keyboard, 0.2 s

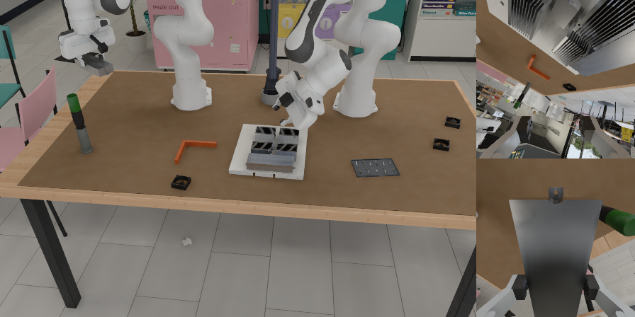R -548 618 1492, 1 100 0, -67 1 -74, 59. L 120 745 1279, -69 72 8, 31 39 -87, 52. Camera 939, -2 59 81, 100 3 0

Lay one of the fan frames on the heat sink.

R> d21 f1 s36 q6 x10 L> d5 r9 s1 k4 e4 j6
